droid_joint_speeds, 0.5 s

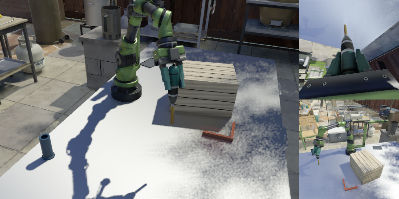R joints 37 21 -18 69 -8 70 -26, 366 -419 338, 36 -37 -86, 75 66 3, 39. Camera 542 -1176 745, -28 81 -51, 94 34 3

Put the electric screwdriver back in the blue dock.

[0.27, -0.04, -0.15, 0.17, 0.12, -0.18, 0.03, 1.00]
